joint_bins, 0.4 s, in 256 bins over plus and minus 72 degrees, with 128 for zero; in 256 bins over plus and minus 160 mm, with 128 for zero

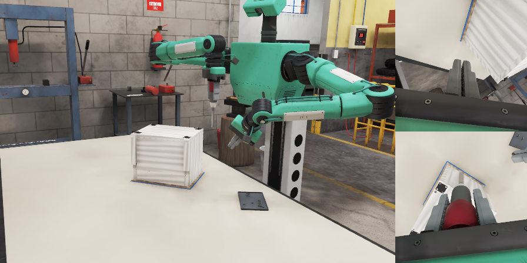R joints 96 9 -82 105 -82 97 -72, 443 78 349, -1 0 -100, 19 98 0, 36. L joints 54 71 -69 119 108 -54 66, 463 225 184, 1 -68 -73, 53 -62 58, 2. Torso joints 668. Base. Camera 1371 1210 559, -58 -78 -24, -80 60 2

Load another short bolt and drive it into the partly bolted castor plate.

128 128 128 128 128 128 128 62 122 119 123 128 146 149 168 0 128 128 128 128
